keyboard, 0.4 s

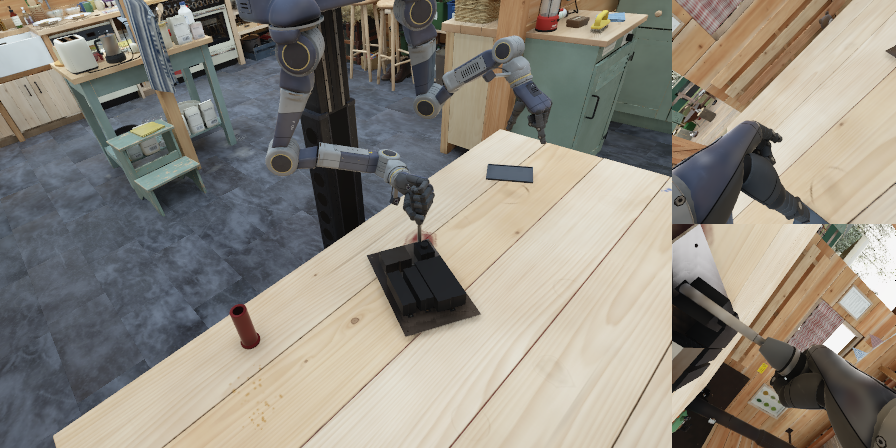R 120 626 789, -31 1 -95, 95 -1 -31, 0, tips 35 64 103, 20 37 69, 5 36 68, -9 33 62, -22 37 54. L 482 581 1061, 0 100 0, -53 0 85, 70, tips 15 12 123, 16 -102 125, 6 -44 75, -10 -40 66, -21 -39 60. Base. Camera 1562, -7 62 78, 99 12 0

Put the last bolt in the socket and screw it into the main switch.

R> f2 s1
